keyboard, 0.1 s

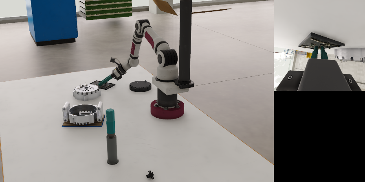R -239 784 2149, -82 57 3, -4 0 -100, 10. Camera 1561, -1 36 93, 100 2 0

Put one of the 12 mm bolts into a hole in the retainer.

> x9
